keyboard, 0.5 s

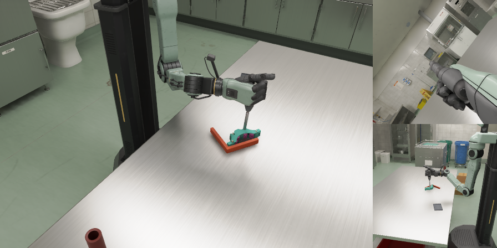R 279 559 923, 92 -1 40, 40 0 -92, 0, tips 80 114 95, 30 41 75, 7 37 73, -15 38 79. Base. Camera 1542, -1 63 78, 100 1 0

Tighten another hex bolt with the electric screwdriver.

> a27 r8 s30 i8 l7
